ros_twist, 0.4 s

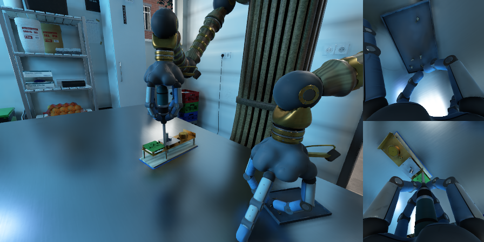R 662 35 178, 4 -1 -100, 96 28 4, 21, tips 0 -20 174, 21 1 173, 0 21 175, -20 0 174. L 560 387 16, 0 0 -100, -9 100 0, 8, tips 0 14 163, 144 0 160, 0 -14 163, -146 0 157. Base. Camera 945 519 345, -57 -76 -32, -80 60 1

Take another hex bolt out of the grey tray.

right_twist: {linear: {x: -0.002, y: 0.000, z: 0.059}, angular: {x: 0.00, y: 0.00, z: 0.00}}
right_gripper: {position: 0.006}
right_thumb: {thumb_x: 0.000, thumb_y: 0.000, thumb_z: 0.000}
right_index: {index_x: 0.000, index_y: 0.000, index_z: 0.000}
right_middle: {middle_x: -0.001, middle_y: 0.000, middle_z: -0.002}
right_ring: {ring_x: 0.000, ring_y: 0.000, ring_z: 0.000}
left_twist: {linear: {x: -0.018, y: 0.000, z: -0.019}, angular: {x: 0.00, y: 0.00, z: 0.00}}
left_gripper: {position: 0.008}
left_thumb: {thumb_x: 0.000, thumb_y: 0.000, thumb_z: 0.000}
left_index: {index_x: 0.000, index_y: 0.000, index_z: 0.000}
left_middle: {middle_x: 0.000, middle_y: 0.000, middle_z: 0.000}
left_ring: {ring_x: 0.000, ring_y: 0.000, ring_z: 0.000}
cmd_vel: {linear: {x: 0.000, y: 0.000}, angular: {z: 0.000}}
